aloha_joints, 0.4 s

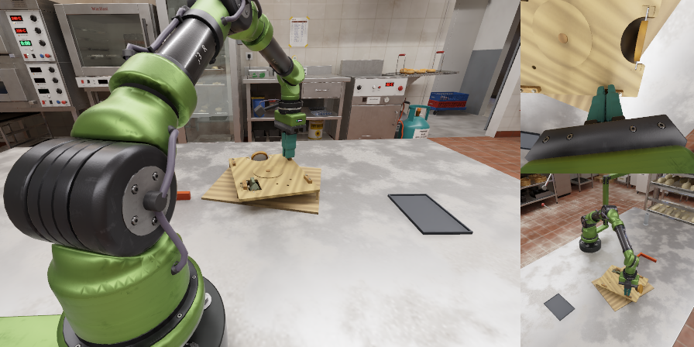R joints 16 53 -15 64 -9 76 14, 506 -226 60, 1 -1 -100, 91 41 0, 6. Camera -174 -122 314, 90 -2 -43, -3 -100 -1
[0.284, 0.917, -0.254, 1.112, -0.158, 1.330, 0.246, 0.07]

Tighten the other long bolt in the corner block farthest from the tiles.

[0.219, 0.953, -0.385, 1.079, -0.055, 1.376, 0.760, 0.06]
